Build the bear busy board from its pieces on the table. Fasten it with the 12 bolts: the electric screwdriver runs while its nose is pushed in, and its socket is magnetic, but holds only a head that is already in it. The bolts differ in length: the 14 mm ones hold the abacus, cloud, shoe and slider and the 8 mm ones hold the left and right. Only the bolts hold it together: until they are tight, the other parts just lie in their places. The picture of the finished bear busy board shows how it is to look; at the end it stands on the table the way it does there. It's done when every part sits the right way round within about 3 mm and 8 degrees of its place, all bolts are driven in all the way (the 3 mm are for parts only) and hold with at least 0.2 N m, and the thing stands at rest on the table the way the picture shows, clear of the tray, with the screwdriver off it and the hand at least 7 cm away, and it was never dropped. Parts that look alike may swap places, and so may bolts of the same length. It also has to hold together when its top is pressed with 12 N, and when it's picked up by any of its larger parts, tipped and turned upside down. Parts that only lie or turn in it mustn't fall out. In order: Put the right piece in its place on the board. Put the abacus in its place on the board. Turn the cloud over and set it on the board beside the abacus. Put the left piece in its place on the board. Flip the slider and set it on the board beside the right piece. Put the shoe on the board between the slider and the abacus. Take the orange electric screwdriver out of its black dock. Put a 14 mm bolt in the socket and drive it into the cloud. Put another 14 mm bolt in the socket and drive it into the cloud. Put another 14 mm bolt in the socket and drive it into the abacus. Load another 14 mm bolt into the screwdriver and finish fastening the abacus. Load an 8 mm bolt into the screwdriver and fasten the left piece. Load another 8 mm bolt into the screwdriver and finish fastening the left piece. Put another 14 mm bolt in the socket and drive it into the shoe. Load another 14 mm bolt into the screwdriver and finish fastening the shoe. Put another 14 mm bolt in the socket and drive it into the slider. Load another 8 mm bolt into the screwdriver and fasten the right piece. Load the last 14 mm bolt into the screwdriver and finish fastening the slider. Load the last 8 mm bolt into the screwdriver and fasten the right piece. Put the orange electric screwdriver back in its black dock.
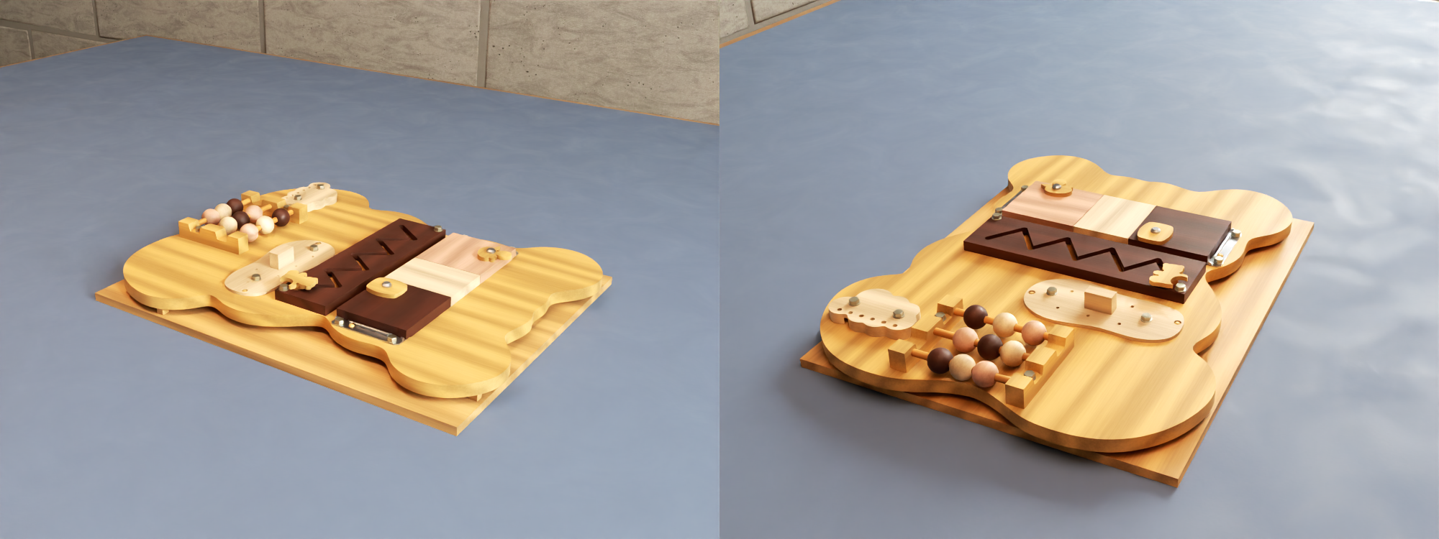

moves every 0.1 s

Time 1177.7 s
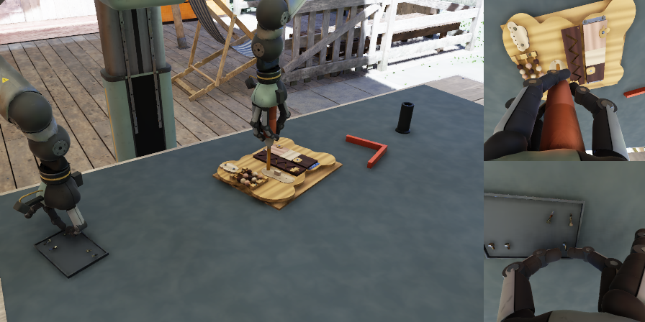C530 R400658449493600504417492555007t500487629i523602629m500512631r477602629e352548479 L521627513508600503585492551027t500515644i523500646m500470646r477499645e556526564

R501509501500501501500
R501510501500501501500
R501509501
R499508502
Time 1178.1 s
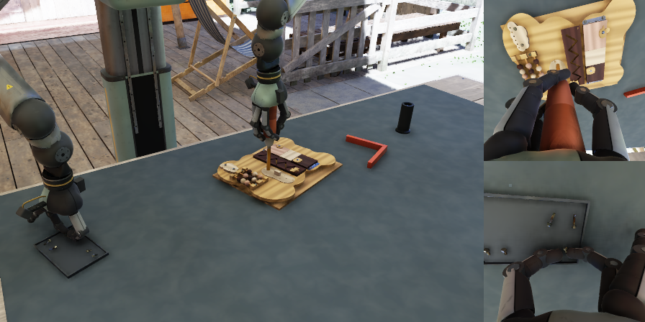C530 R401661448492600504417491556005t500488627i523602629m500511630r477602629e354550479 L521627513508600503585492551027t500515644i523500646m500470646r477499646e556526564

R498508502
R498507502501500500500t500497503
Rt500496504m500502502
Rt500496505
R498506503t500495506m500502503
hold
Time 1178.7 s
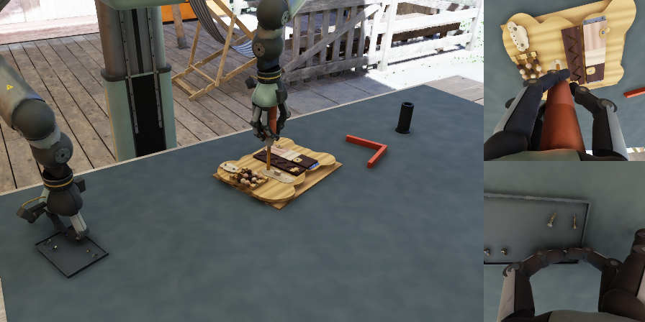C530 R401661448493600504417491556004t500489626i523602629m500511630r477602629e354550479 L521627513508600502585492551027t500515644i523500646m500470646r477499646e556526564

Rt500496504m500502502
Rt500499502i500499501m500498500r500500501
Rt500501501i500495504m500495498r500498502
R498506503i500494505r500494505
Rt500501501i500494505r500494505
